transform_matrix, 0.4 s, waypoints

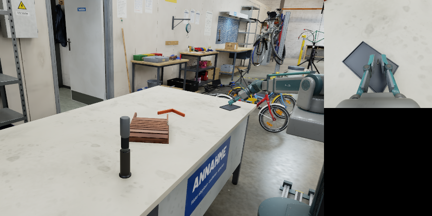R 593 -329 36, 70 31 -64, 40 -92 0, 15. Base. Camera 84 1434 540, 51 -80 -31, -83 -55 4
matrix: 0.588 0.400 0.703 0.593 0.257 -0.916 0.307 -0.329 0.767 0.001 -0.641 0.036; gripper: 0.015
base: 0.000 0.000 0.000

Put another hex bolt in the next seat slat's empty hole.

matrix: 0.584 0.400 0.707 0.592 0.262 -0.917 0.302 -0.328 0.769 0.009 -0.640 0.022
